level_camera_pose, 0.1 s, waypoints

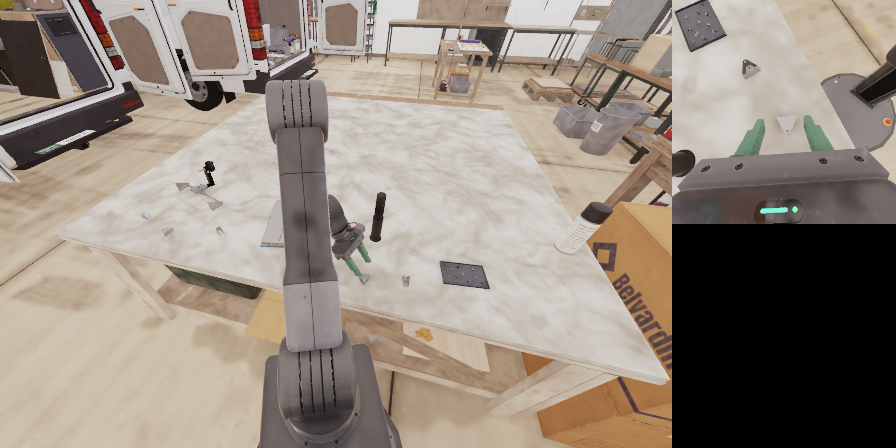R 86 670 518, 50 80 -32, -55 0 -84, 56. Base. Camera 736, 0 68 73, 100 0 0
R522668379550580468445500416056 B500500500

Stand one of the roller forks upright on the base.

R523669378550579466443500418056 B500500501
